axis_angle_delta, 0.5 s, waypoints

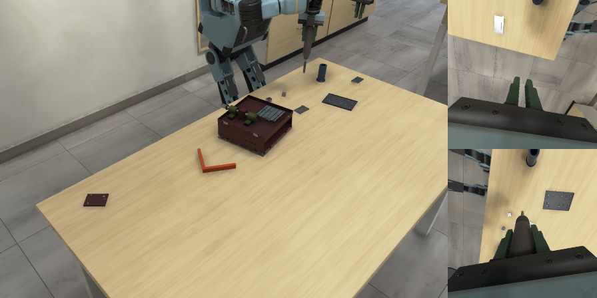R 465 -82 1059, 0 0 -100, 87 49 0, 36. L 457 378 1046, -1 -1 -100, -100 1 1, 13. Base. Camera 1400 -1563 1768, -56 55 -62, 71 71 0

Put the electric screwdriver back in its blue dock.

right position: 0.0 0.0 0.1; gripper: 0.0
left position: 0.0 0.0 0.0
base: -1.4 6.8 0.1
